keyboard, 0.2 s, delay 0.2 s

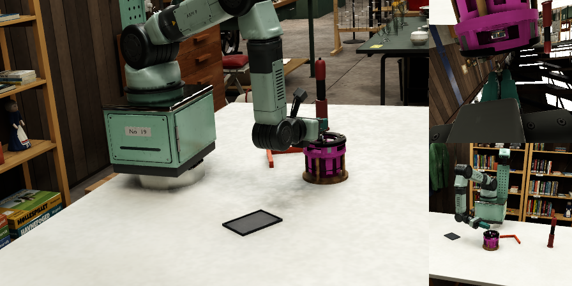R 234 450 1579, 61 15 78, -79 1 61, 8. Camera 603, -2 29 96, 100 8 0

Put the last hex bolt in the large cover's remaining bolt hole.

> a7 w6 x8
